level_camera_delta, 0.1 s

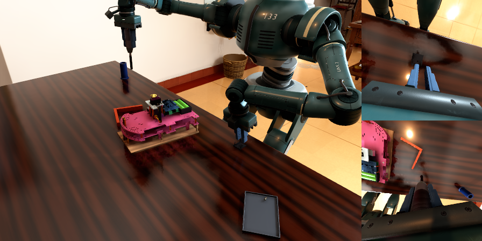R -221 343 1219, 0 100 -1, -85 0 53, 31. L 221 580 851, 20 97 16, 64 0 -77, 16. Base. Camera 634, 0 51 86, 100 0 0

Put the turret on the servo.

R500499500500500500469 L501503501
